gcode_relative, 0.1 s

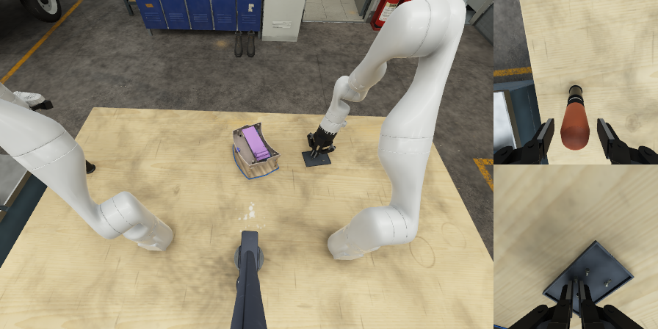R 448 -279 31, -17 13 -98, -60 -80 0, 7. L 334 714 202, 0 0 -100, -10 -99 0, 60. Camera -93 3 810, 51 2 -86, 5 -100 0

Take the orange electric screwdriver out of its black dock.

T1 G91 G1 X0.0 Y0.0 Z0.0 A0.0 B0.0 C0.0 S8.7
T2 G91 G1 X0.5 Y-0.4 Z-5.3
